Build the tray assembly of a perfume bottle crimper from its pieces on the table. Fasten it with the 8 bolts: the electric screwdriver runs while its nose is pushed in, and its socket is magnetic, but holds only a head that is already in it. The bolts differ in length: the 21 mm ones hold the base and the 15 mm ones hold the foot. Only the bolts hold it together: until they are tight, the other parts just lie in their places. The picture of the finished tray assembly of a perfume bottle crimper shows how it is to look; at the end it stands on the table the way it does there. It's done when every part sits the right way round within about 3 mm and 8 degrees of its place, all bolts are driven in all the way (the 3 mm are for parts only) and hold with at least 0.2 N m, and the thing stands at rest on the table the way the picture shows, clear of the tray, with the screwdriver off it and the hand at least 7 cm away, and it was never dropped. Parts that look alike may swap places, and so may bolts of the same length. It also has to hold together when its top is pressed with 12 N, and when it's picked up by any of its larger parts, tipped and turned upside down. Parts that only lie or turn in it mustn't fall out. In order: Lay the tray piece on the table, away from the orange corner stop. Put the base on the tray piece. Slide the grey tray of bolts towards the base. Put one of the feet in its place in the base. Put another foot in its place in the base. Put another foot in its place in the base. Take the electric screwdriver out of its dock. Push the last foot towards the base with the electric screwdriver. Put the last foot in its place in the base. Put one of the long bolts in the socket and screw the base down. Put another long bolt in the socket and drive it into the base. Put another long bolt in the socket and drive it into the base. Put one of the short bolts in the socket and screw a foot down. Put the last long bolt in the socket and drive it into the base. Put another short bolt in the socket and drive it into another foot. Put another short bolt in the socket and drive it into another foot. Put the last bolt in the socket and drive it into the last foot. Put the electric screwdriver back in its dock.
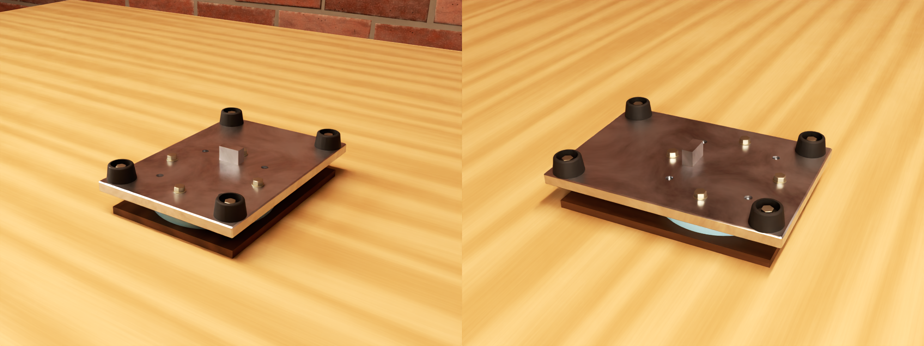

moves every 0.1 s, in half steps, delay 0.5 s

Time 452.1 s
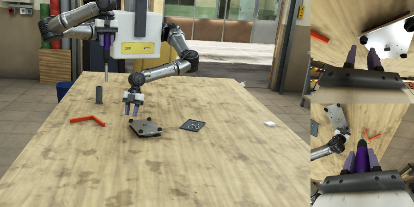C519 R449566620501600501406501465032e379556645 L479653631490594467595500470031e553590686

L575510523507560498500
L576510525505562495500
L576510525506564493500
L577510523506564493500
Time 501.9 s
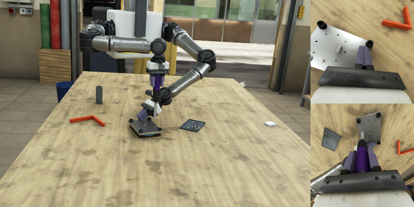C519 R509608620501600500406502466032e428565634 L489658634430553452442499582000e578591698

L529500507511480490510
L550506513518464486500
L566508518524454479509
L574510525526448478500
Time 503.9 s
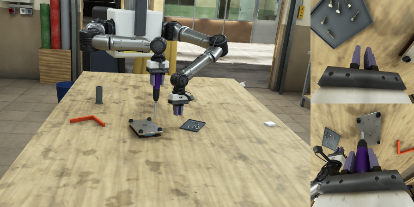C519 R508608620501600501406501466032e428565634 L543659656501600493412498452013e595572706

L517514506507486506500e508512510
Re500492500 L502508499501496502500
hold
L500498500
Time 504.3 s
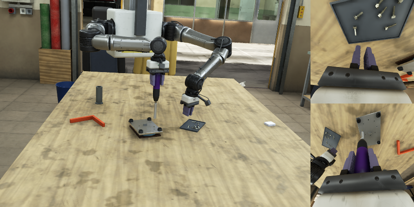C519 R509609620501600501406501466032e428565634 L556660662484598510436498423013e603575716

hold
hold
hold
hold
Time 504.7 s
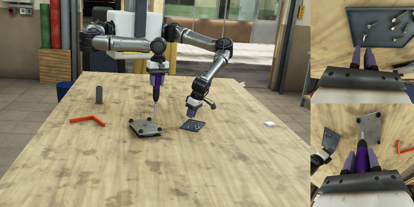C519 R508608620501600501406501466032e428564634 L557662663481597512441499419013e604576717

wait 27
L500502498500498500500
L503510495500496500500
L506520493500494500500
L508526492500494500500
L508526492500494500500
L505522495
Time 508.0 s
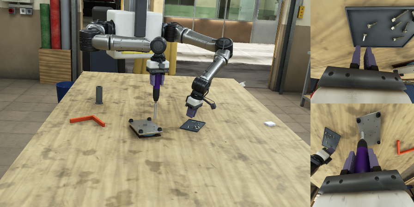C519 R508609620501600501406501466032e428565634 L558662663481597512442499419013e604576717

L500514498
hold
hold
L500500500500500500495
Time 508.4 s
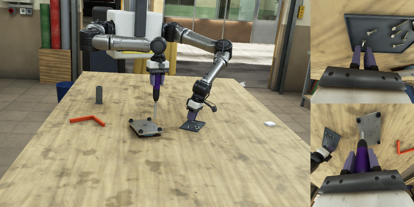C519 R508609620501600501406501466032e428565634 L559667661480597512445499416013e603580716

hold
L500500500500500500495
hold
L500500500500500500496
L500500500500500500497
hold
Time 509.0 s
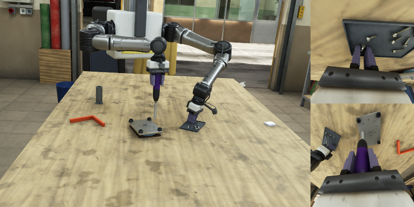C519 R508609620501600501406501466032e428565634 L559669661480597512446499416013e602581716

hold
L500500500500500500497
hold
hold
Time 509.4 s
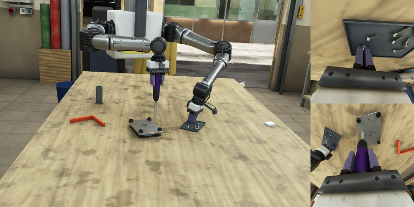C519 R508609620501600501406501466032e428565634 L559669661480597512446499416003e602581716

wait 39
R500496500 L500498498
R497488497 L500490498
R489474495 L500474500
R472456489 L497450497496502499500
R461444484 L490434491490508500500
R457440483 L471444474471522499500e509464504
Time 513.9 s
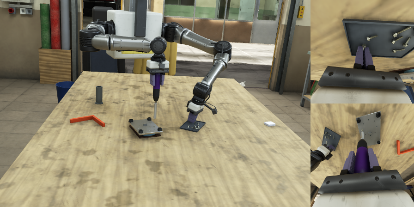C519 R508609620501600501406501466032e428565634 L559669661480597512446499416003e602581716

R467448490 L454462460453534499500
R500474510 L444476453443542496500
R531496526 L442480453443544496500
R538506528 L442482451443546496500
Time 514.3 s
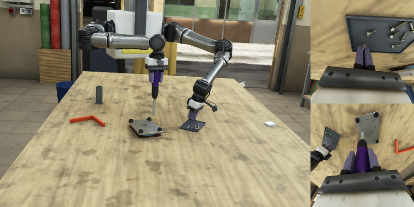C519 R504602618501600501406501466032e423561634 L559662661481598510445497417003e605575718

R527502517 L444482451443548496500
R511500507 L440484452443550496500
L437488455445550497500
L440494458447550497500
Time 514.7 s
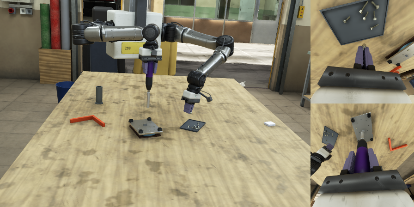C519 R501594618501600501406501466032e422558634 L549654652482597482425474439003e604573717

L442502459448552495500
L442508459448552495500
L440510460448552495500
L439510462448552495500
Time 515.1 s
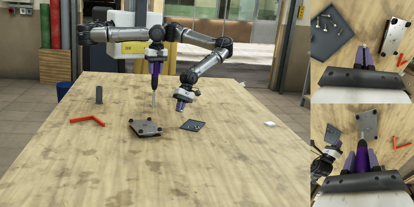C519 R506595622501600501406501466032e425558634 L537650642472583452410460483003e603577715

L441510463450552496500
L443510465450552496500
L446508470453548497500
L460508480466536498500
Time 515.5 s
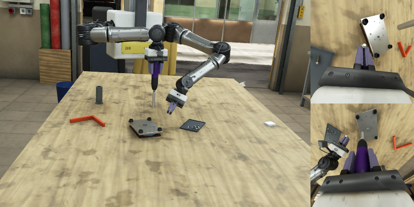C519 R506595622501600501406501466032e425558634 L524650634453563438412466532003e598586713

L475506485478524499500
L489502493490512500500
hold
hold
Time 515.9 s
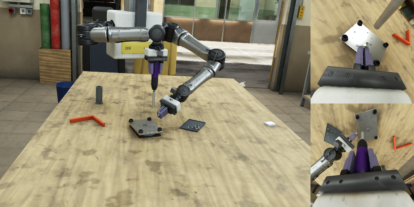C519 R506595622501600501406501466032e425558634 L511652626431542441431488571003e590595708

hold
hold
L500500498
hold
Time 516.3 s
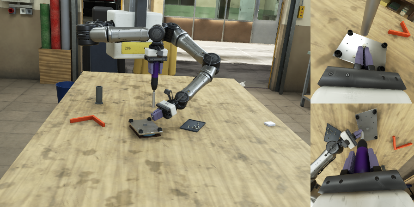C519 R506595622501600501406501466032e425558634 L506652624423535447443499582003e586598706

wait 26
R500502500
R499508504
R497518505
R496524507
R498524508
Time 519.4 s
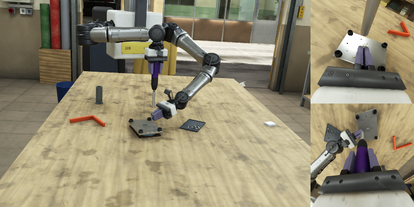C519 R506595622501600501406501466032e425558634 L506653624423535447443499582003e586597706

R501518504
R500510500
R500506500
R499502498
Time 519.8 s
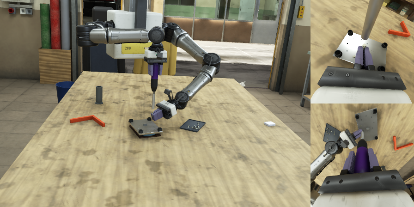C519 R505599623501600501406501466032e425560634 L506653624423535447443499582003e586597706

hold
R501498496
R502500499
R504500501
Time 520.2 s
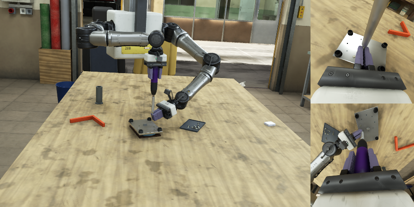C519 R505602623501600501406501466032e424562634 L506653624423535447443499582003e586597706

R501498502
R499498504 L500498500
hold
R498500501
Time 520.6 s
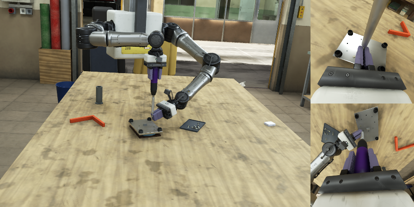C519 R505602623501600501406501466032e425562634 L506653624423535447443499582003e586597706

R496500499
R497500497
R499500496
R501500496
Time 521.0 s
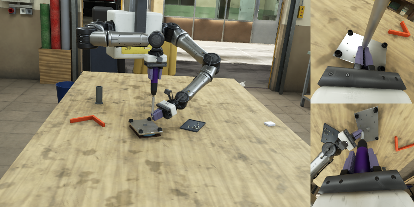C519 R505602624501600500406501466032e424562634 L506653624423535447443499582003e586597706

hold
R500500498500510502500
R500500500500526502500
R500500500500536502500
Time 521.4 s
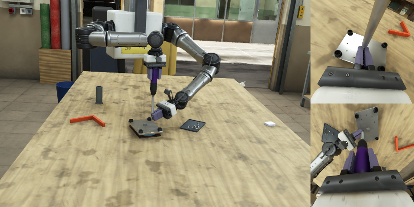C519 R505602623502600501406502466032e424562634 L506653624423535447443499582003e586597706

R500498502498538500500
R500498500500538500500
R500498500500536500500
R500498500500536500500
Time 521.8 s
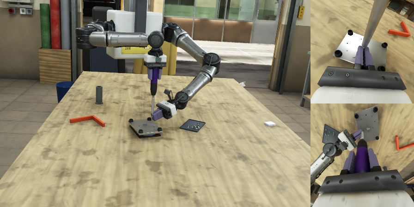C519 R505603623501600501403501474032e424562634 L506652624423535447443499582003e586597706

R500498500500538500500
R500498498500538500500e500492500
R500498498500538500500
R500498498500538500500
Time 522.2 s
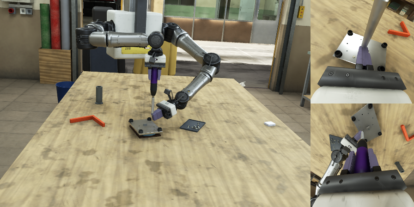C519 R505603624501600501400501501032e424562634 L506652624423535447443499582000e586597706

R500498500500538500500
R500498502500536500500
R500498500500536500500
R502498499500538500500
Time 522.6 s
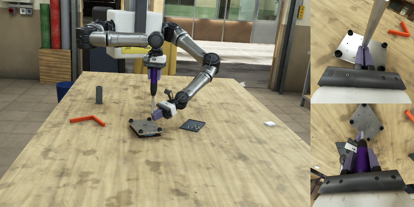C519 R505603624502600501404501529032e424561634 L506652624423535447443499582003e586597706

R502498500500538500500
R500500500500538500500
R500500500500538500500
R500500500500538498500
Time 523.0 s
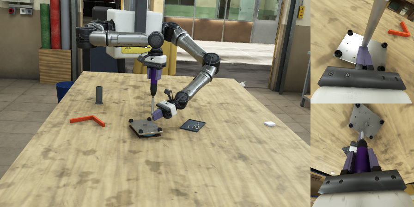C519 R505603624502600500416501554032e424561634 L506653624423535447443499582001e586597706

R500498500500536500500
R500500500500536500500
R500500500500538500500
R500500500500538498500
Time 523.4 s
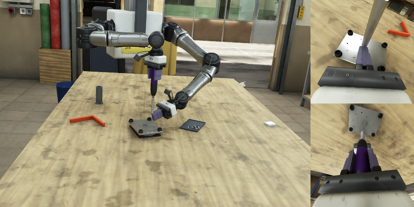C519 R505603624501600500434501575032e424562634 L506653624423535447443499582000e586597706

R500500500500536500500
R500500500498526500500
hold
R500498498500502500500
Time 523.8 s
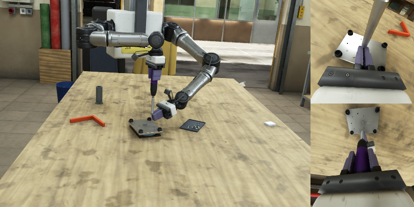C519 R505603624501600500457501590032e424562634 L506653624423535447443499582002e586597706

hold
hold
hold
hold
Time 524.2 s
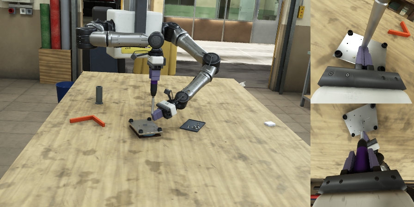C519 R505603624501600499475501597032e424562634 L506652624423535447443499582001e586597706

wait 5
R500500500 L500500500500500500514
L500500500500500500510
hold
hold
hold
hold
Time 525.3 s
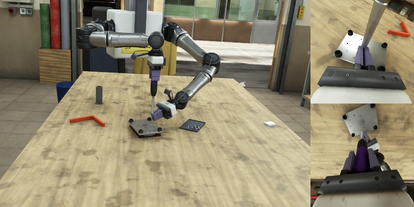C519 R505603624501600500475501597032e424562634 L506653624423535447443499582003e586597706

hold
hold
R499498498
R497498497500490500500
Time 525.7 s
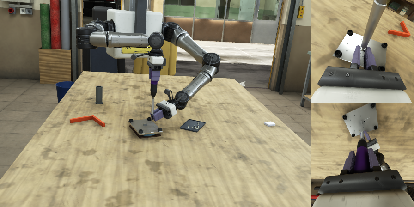C519 R505604624501600499475501597032e424562634 L506652624423535447443499582013e586597706

R491496494500478500500
R484494488500456500500
R476494482500436500500
R474500481500424500500
R474508481500420500500
R476514482500418500500
R476514480500416500500
